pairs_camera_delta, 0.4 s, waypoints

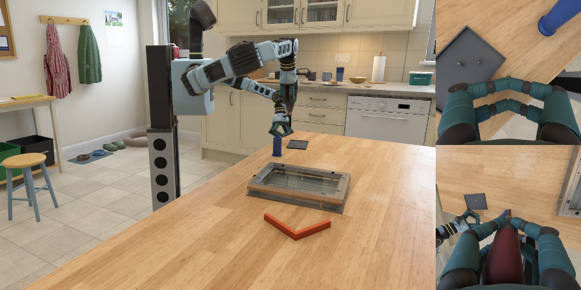R 294 -186 1371, 15 84 52, -38 53 -76, 6, tips 19 -11 129, 19 12 128, -19 9 128, -19 -11 129. L 323 -28 1696, -1 99 -17, -94 -7 -35, 0, tips 19 5 108, 19 -5 108, -19 -5 108, -19 5 108. Base. Camera 485, -1 -96 -28

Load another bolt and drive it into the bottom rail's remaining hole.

R: position x=+0 y=-1 z=+6 grip=-6 thumb thumb_x=-2 thumb_y=+8 thumb_z=-3 index index_x=+3 index_y=-21 index_z=-12 middle middle_x=+3 middle_y=-13 middle_z=-6 ring ring_x=+3 ring_y=+20 ring_z=-11 | L: position x=+0 y=-12 z=-3 rotation rx=-16.4 ry=+10.9 rz=+1.1 thumb thumb_x=+0 thumb_y=-9 thumb_z=-8 index index_x=+0 index_y=+14 index_z=-13 middle middle_x=+0 middle_y=+14 middle_z=-12 ring ring_x=+0 ring_y=-14 ring_z=-12 | base forward=+0 left=+0 turn_left=+0.0
